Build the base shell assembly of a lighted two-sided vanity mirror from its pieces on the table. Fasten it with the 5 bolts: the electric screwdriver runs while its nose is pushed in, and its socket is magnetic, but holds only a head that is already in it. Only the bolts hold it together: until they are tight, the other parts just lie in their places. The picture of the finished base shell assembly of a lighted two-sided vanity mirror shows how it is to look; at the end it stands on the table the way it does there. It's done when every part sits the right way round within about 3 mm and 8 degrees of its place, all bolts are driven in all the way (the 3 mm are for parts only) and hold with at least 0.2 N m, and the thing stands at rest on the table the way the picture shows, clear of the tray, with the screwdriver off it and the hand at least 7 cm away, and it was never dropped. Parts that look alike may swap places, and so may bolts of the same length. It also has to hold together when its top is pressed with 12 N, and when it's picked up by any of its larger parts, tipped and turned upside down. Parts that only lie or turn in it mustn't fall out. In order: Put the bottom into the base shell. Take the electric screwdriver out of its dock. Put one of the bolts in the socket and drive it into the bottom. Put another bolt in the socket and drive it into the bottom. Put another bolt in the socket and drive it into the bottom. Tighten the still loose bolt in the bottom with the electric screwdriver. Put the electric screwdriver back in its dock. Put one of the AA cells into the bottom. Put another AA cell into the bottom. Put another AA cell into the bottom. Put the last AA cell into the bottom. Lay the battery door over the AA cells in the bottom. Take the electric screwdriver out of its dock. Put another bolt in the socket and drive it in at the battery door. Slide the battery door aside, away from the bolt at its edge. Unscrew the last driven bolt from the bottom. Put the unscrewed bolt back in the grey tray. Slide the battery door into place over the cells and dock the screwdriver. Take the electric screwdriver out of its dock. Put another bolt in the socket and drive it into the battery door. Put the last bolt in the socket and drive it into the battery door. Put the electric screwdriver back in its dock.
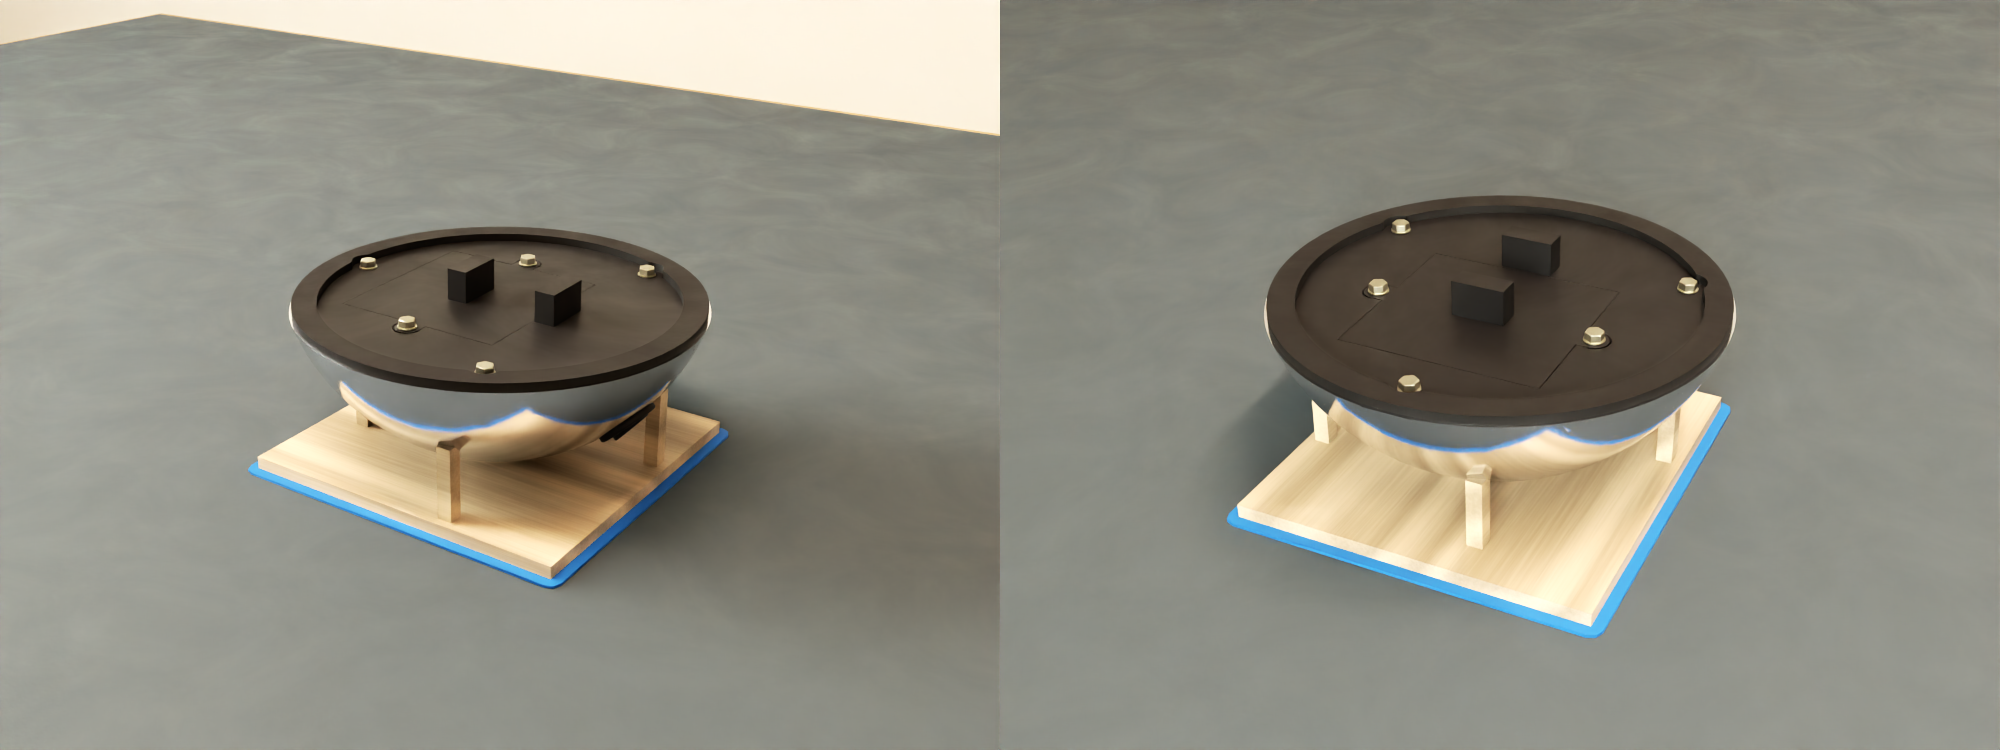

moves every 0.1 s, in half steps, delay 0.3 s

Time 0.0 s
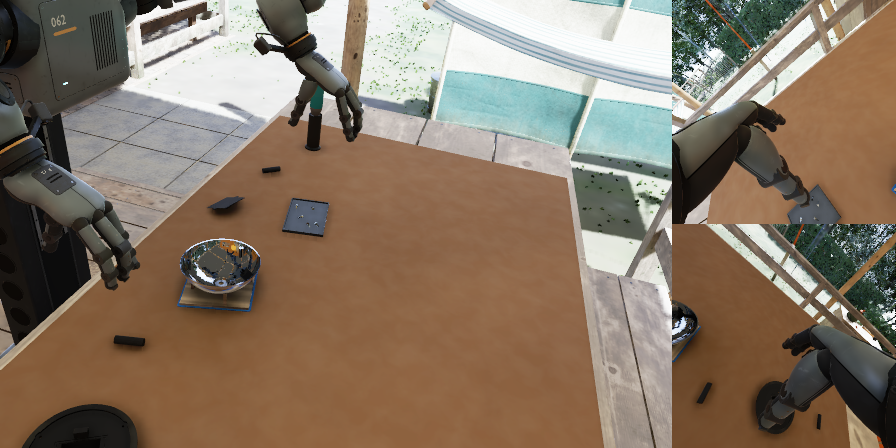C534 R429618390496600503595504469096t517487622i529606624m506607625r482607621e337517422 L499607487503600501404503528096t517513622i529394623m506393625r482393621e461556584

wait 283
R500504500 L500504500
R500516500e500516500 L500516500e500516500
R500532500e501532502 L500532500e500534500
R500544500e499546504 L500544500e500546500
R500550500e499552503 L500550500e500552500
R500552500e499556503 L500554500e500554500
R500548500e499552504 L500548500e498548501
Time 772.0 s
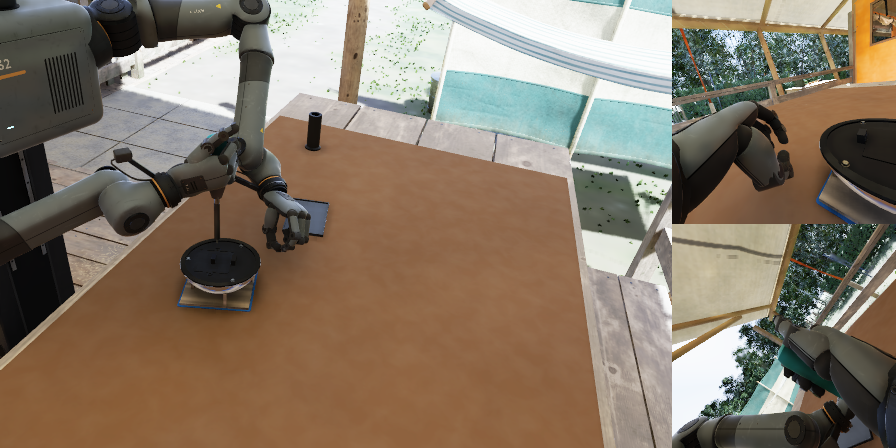C534 R460609475520470593596488475000t571593578i524539590m506528577r488529573e343647405 L485668467504576435425545548001t517466607i525441609m506456575r487460567e455580571

hold
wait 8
R500500500
R499506498
R499510498
R499510498
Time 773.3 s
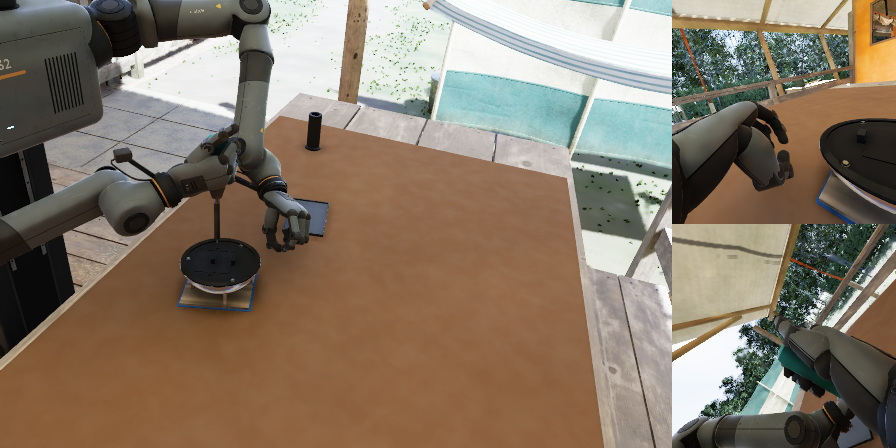C534 R460609475520470593596488475000t571593578i524539590m506528577r488529573e343647405 L485668467504576435425545548001t517466607i525441609m506456575r487460567e455580571

R499508496e500496494
R499508498
R500506500
hold
R498500501
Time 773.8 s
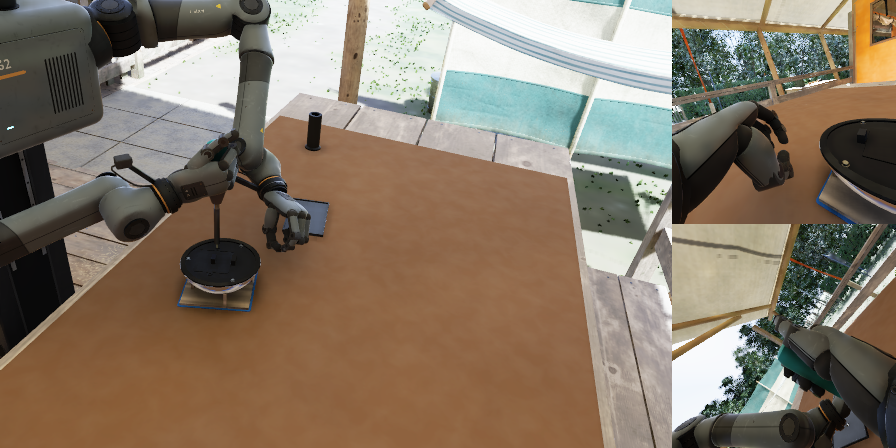C534 R460612474520470593596488475000t571593578i524539590m506528577r488529573e343646404 L485668467504576435425545548001t517466607i525441609m506456575r487460567e455580571

hold
hold
hold
hold
hold
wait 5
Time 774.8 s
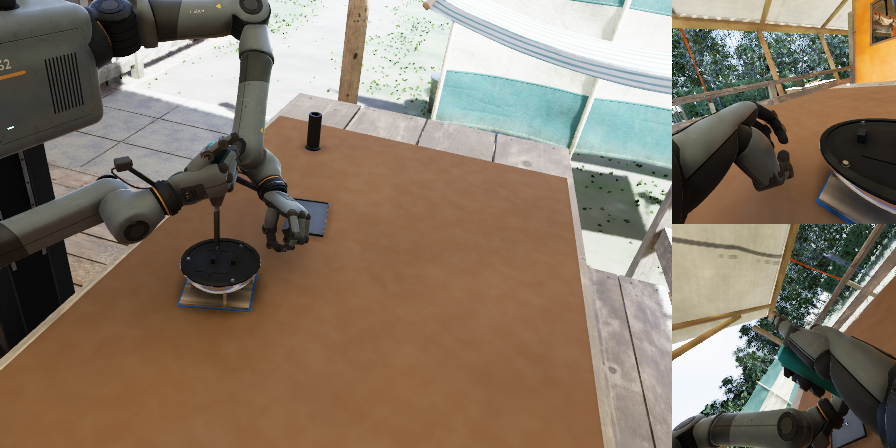C534 R460613474520470593596488475000t571593578i524539590m506528577r488529573e343645403 L485668467504576435425545548001t517466607i525441609m506456575r487460567e455580571

hold
hold
hold
hold
hold
R500502500
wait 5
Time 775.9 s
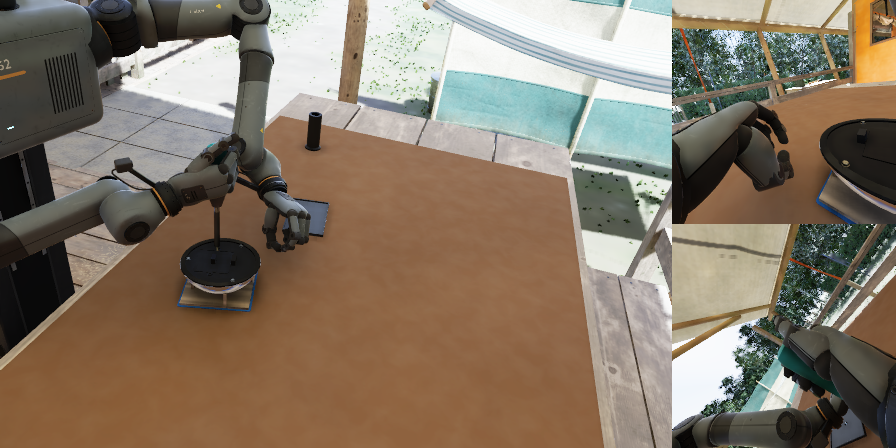C534 R460614474520470593596488475000t571593578i524539590m506528577r488529573e343645403 L485668467504576435425545548001t517466607i525441609m506456575r487460567e455580571

hold
hold
hold
R500500500
R498502501
R498502501
hold
R500498500
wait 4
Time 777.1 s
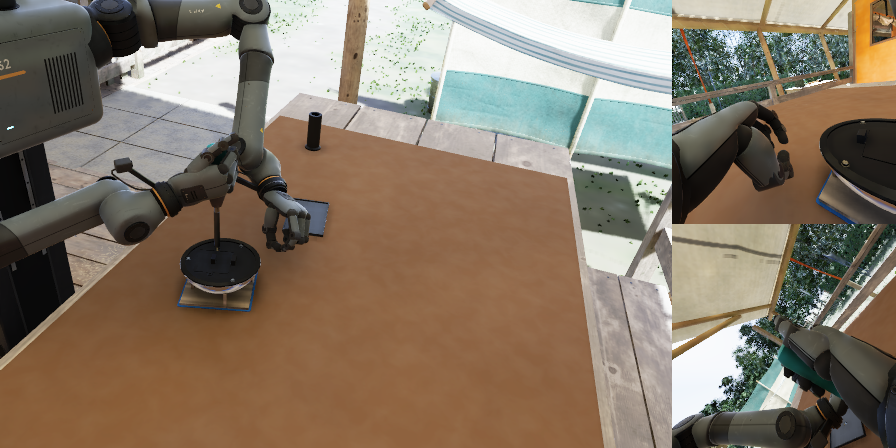C534 R460614474520470593596488475000t571593578i524539590m506528577r488529573e343645403 L484668467504576435425546548001t517466607i525441609m506456575r487460567e455580571

hold
hold
hold
hold
hold
hold
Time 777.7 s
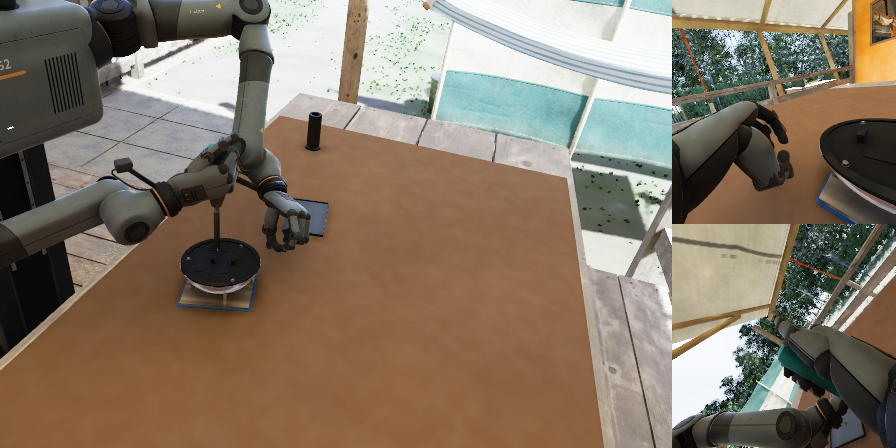C534 R460614474520470593596488475000t571593578i524539590m506528577r488529573e343645403 L485668467504576435425545548001t517466607i525441609m506456575r487460567e455580571

hold
R501498504
R500500506
hold
R496500501
hold
R497500497
R499500496
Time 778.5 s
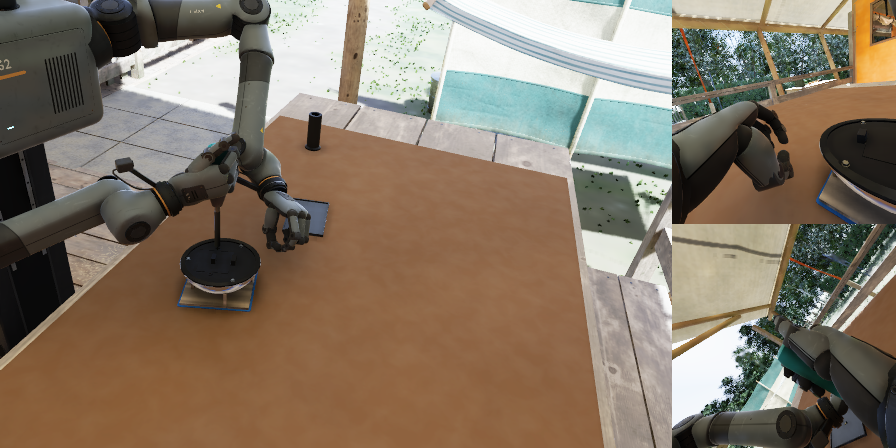C534 R460614475520470593596488475000t571593578i524539590m506528577r488529573e343646404 L485668467504576435425545548001t517466607i525441609m506456575r487460567e455580571

hold
R501500497
R501500497
R502500499
hold
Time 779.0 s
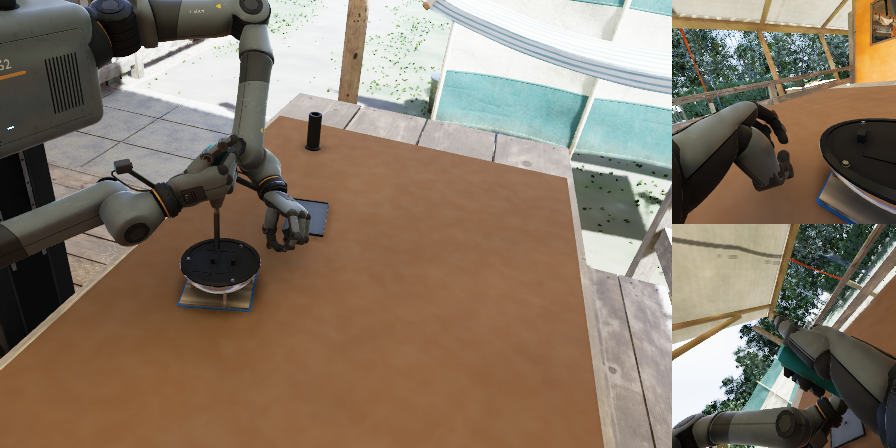C534 R460614474520469593596488475000t571593578i524539590m506528577r488529573e343645403 L485668467504576435425545548001t517466607i525441609m506456575r487460567e455580571

R503502501
R503500501
R501500502
R499498503m500501493
hold
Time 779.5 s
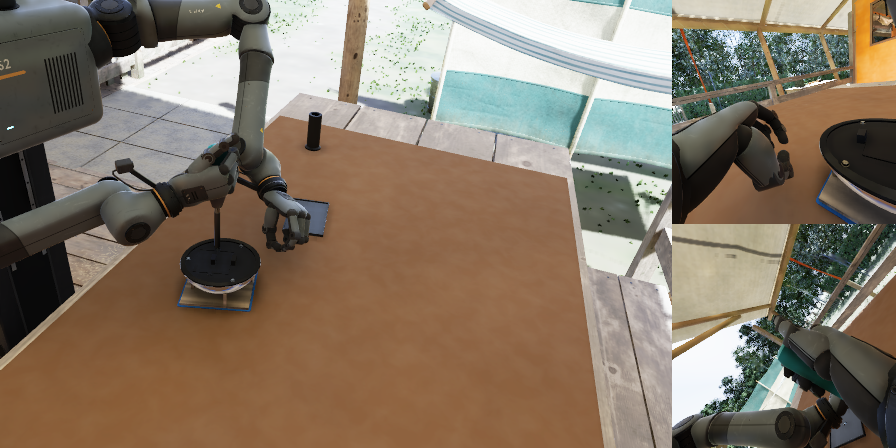C534 R461614474520470593596488475000t571593578i524539590m506528577r488529573e343645403 L484668467504576435425546548001t517466607i525441609m506456575r487460567e455580571

R497498499
hold
hold
hold
hold
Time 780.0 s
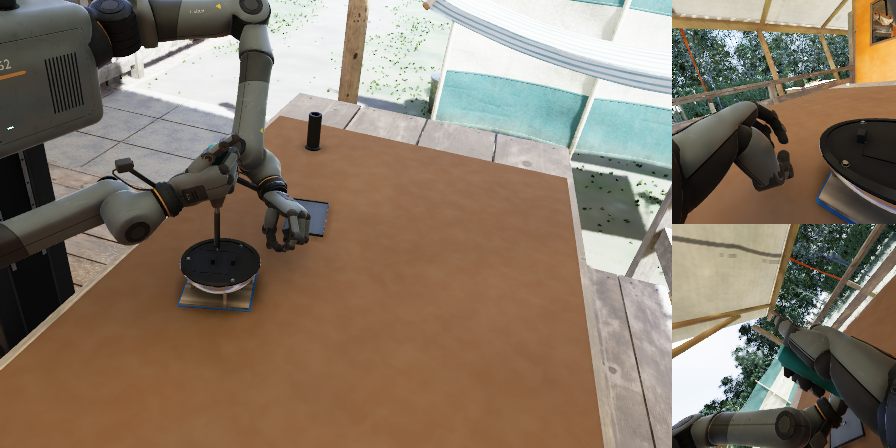C534 R461614474520470593596488475000t571593578i524539590m506528577r488529573e343645403 L484668467504576435425545548001t517466607i525441609m506456575r487460567e455580571

hold
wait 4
R500502500
R500504500
R498506501
R500498500
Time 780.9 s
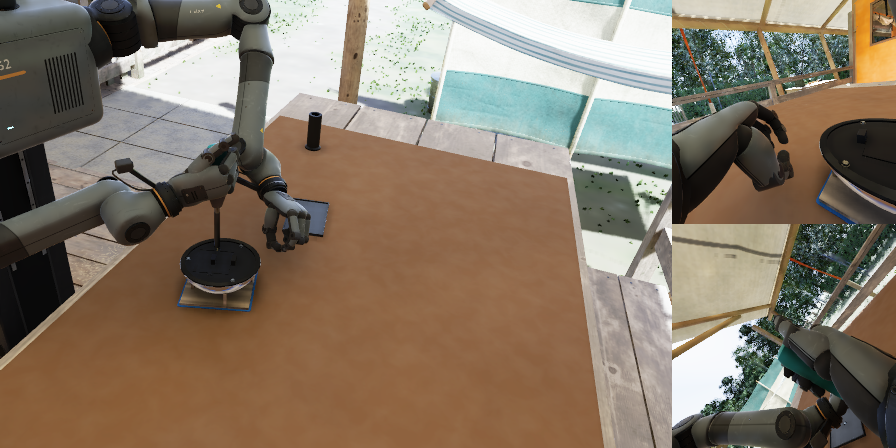C534 R461614474520470593596488475000t571593578i524539590m506528577r488529573e343645403 L485668467504576435425546548001t517466607i525441609m506456575r487460567e455580571

hold
hold
hold
hold
hold
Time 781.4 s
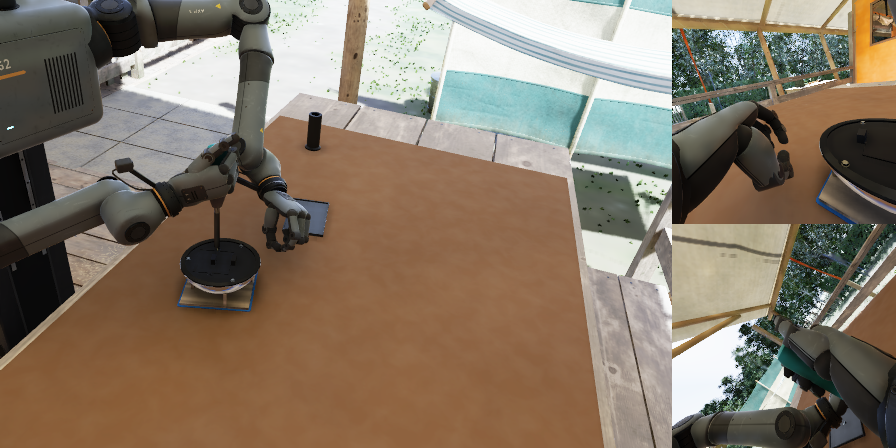C534 R461614474520470593596488475000t571593578i524539590m506528577r488529573e343645403 L485668467504576435425545548001t517466607i525441609m506456575r487460567e455580571

hold
hold
hold
hold
R498494501
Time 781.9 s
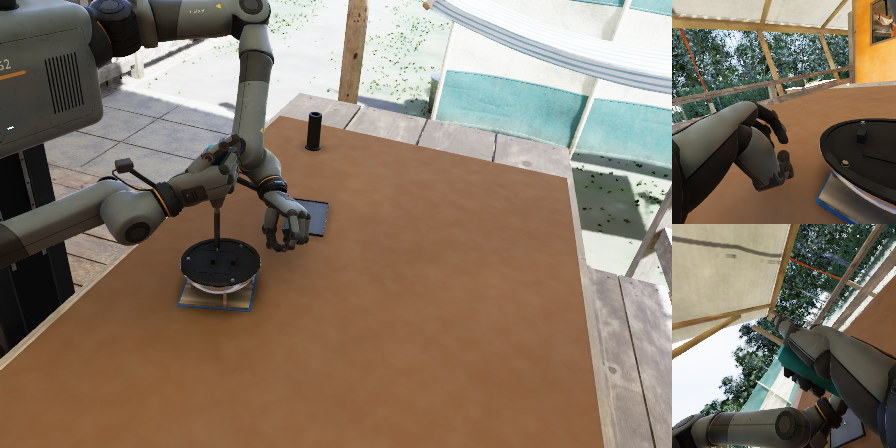C534 R461614474520470593596488475000t571593578i524539590m506528577r488529573e343645403 L484668467504576435425545548001t517466607i525441609m506456575r487460567e455580571

R498492501
R500492500
hold
hold
hold
hold
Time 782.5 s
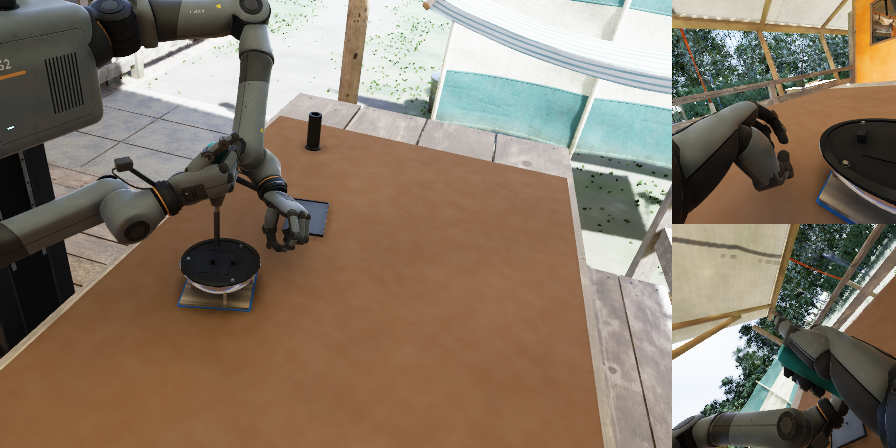C534 R461613474520470593596488475000t571593578i524539590m506528577r488529573e343646404 L485668467504576435425545548001t517466607i525441609m506456575r487460567e455580571

hold
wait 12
R499500503
hold
hold
hold
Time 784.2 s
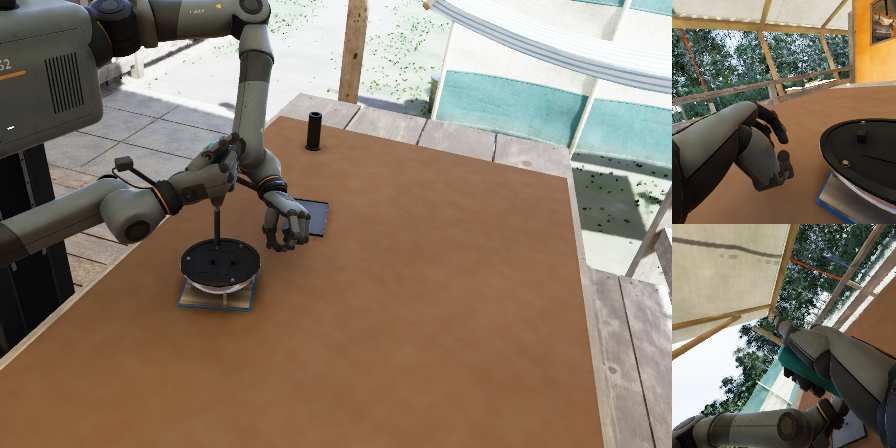C534 R461613474520470593596488475000t571593578i524539590m506528577r488529573e343646404 L485668467504576435425545548001t517466607i525441609m506456575r487460567e455580571

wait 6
R500500500
R500502500
hold
R498502501
hold
R500504500
R500498500
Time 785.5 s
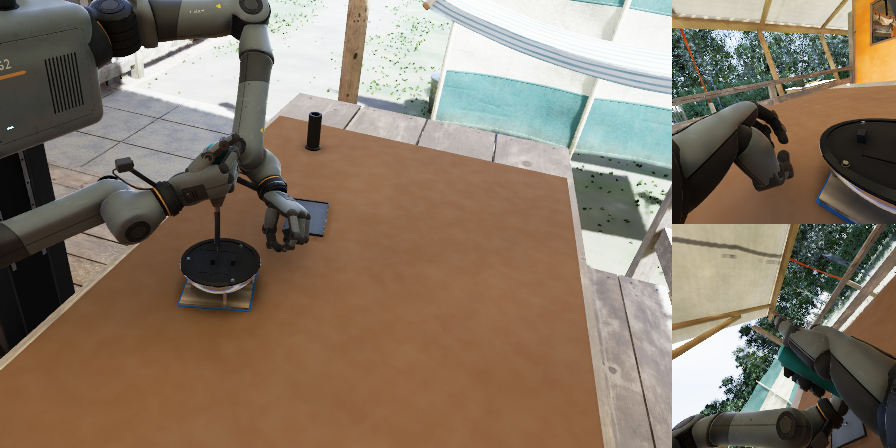C534 R461614474520470593596488475000t571593578i524539590m506528577r488529573e343646404 L485668467504576435425546548001t517466607i525441609m506456575r487460567e455580571

hold
hold
R500498500
hold
hold
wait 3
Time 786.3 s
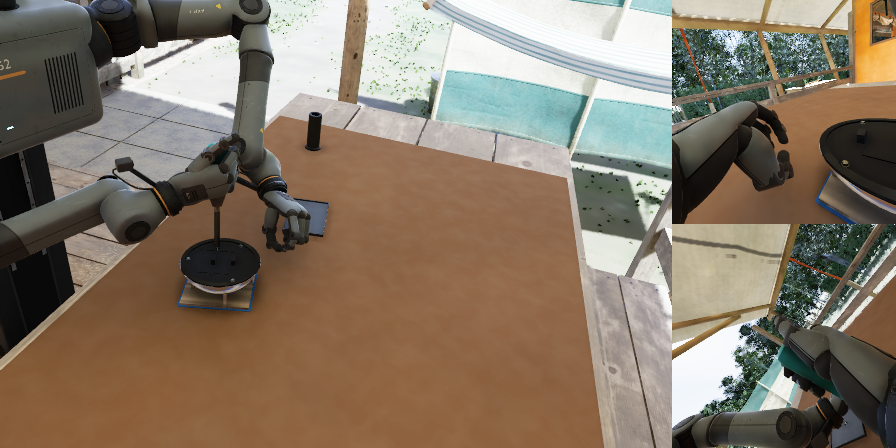C534 R461614474520470593596488475000t571593578i524539590m506528577r488529573e343646404 L485668467504576435425546548001t517466607i525441609m506456575r487460567e455580571

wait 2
R501498502
R503498501
R503500501
R499500503
hold
R496500501
R496500499
hold
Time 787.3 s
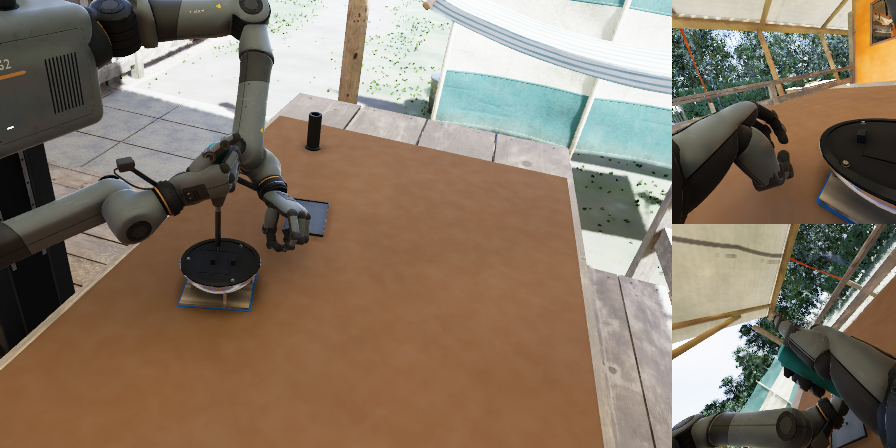C534 R461614475520470593596488475000t571593578i524539590m506528576r488529573e343646404 L485668467504576435425546548001t517466607i525441609m506456575r487460567e455580571

R499498496
hold
R499500496
R501498497
hold
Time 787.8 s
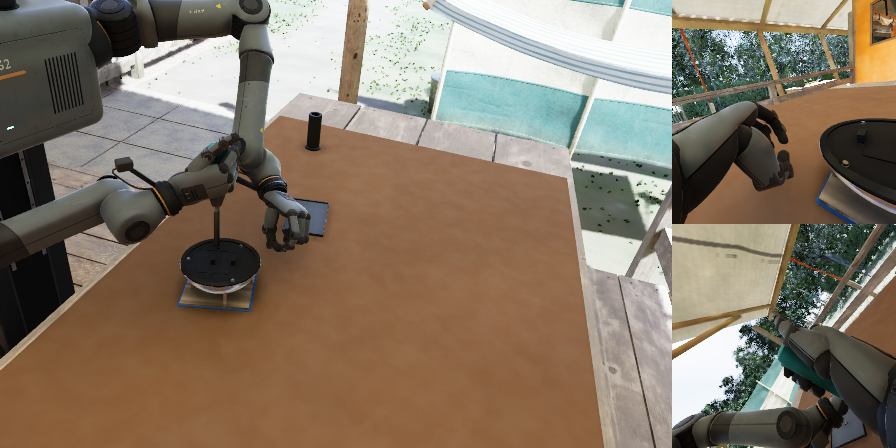C534 R460614474520470593596488475000t571593578i524539590m506528576r488529573e343646404 L485668467504576435425546548001t517466607i525441609m506456575r487460567e455580571

R502498499
R502498499
R503498501
hold
R497498503
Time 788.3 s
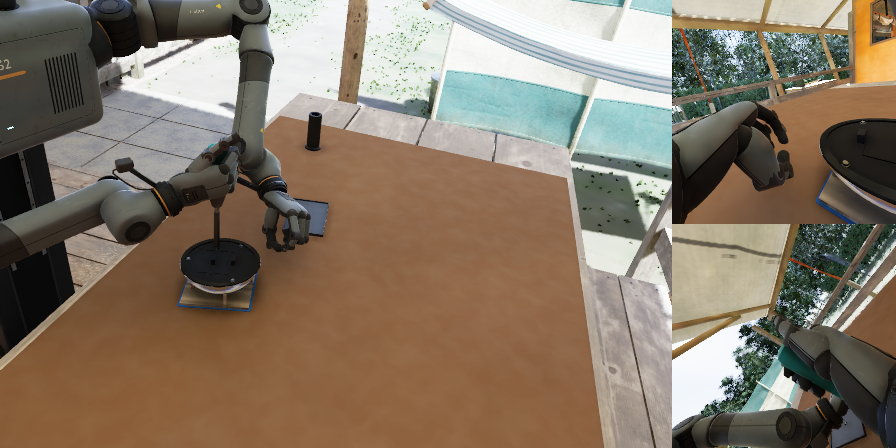C534 R461614474520470593596488475000t571593578i524539590m506528576r488529573e343645403 L485668467504576435425545548001t517466607i525441609m506456575r487460567e455580571

hold
hold
hold
hold
hold
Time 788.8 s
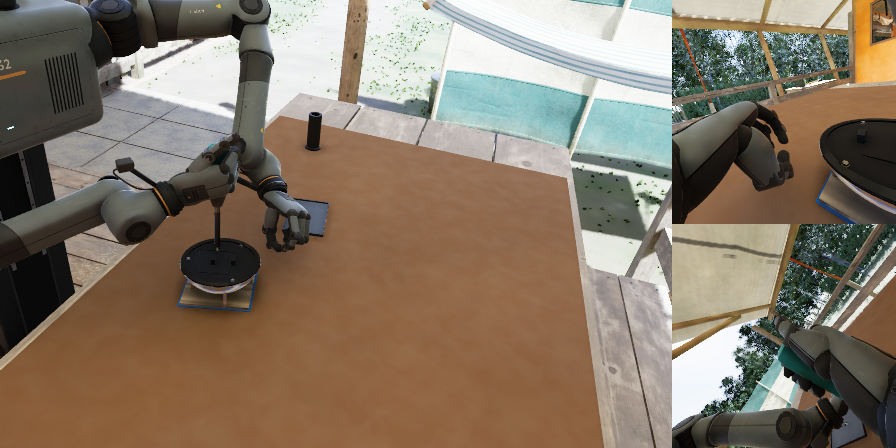C534 R461614474520470593596488475000t571593578i524539590m506528576r488529573e343646404 L485668467504576435425546548001t517466607i525441609m506456575r487460567e455580571

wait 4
R500502500
R500504500
R498506501
R498506501
R500498500
hold
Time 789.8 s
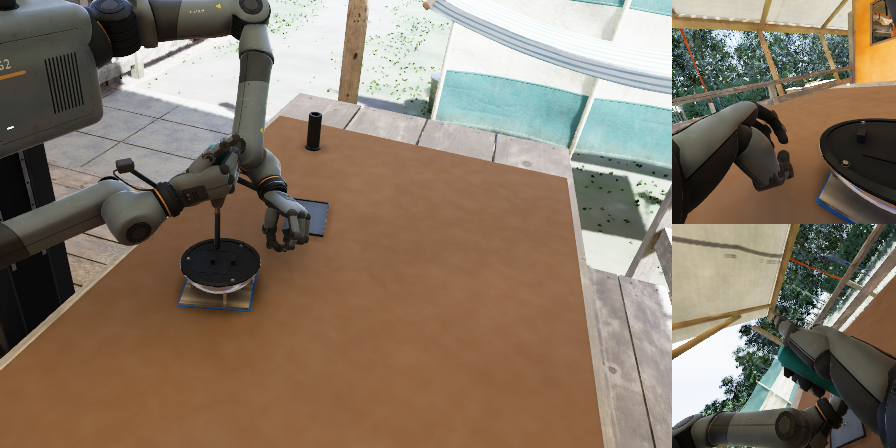C534 R461614474520470593596487475000t571593578i524539590m506528576r488529573e343645403 L484668467504576435425546548001t517466607i525441609m506456575r487460567e455580571

hold
hold
hold
hold
hold
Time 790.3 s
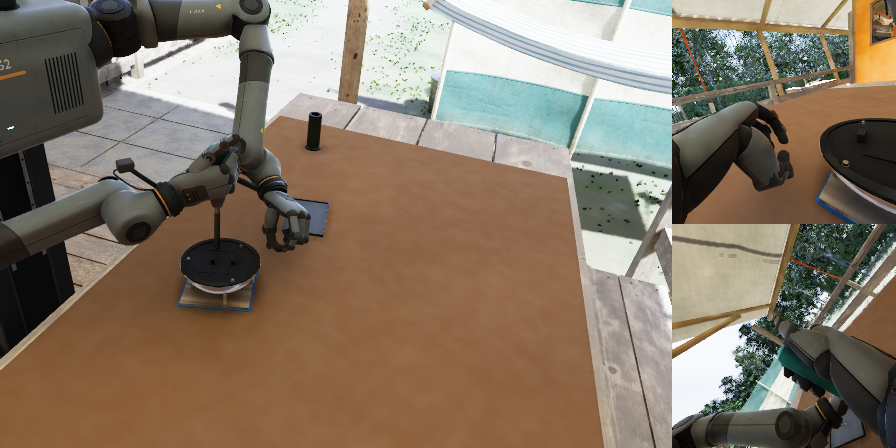C534 R461614474520470593596488475000t571593578i524539590m506528576r488529573e343645403 L485668467504576435425545548001t517466607i525441609m506456575r487460567e455580571

hold
hold
hold
R500496500
R498492501
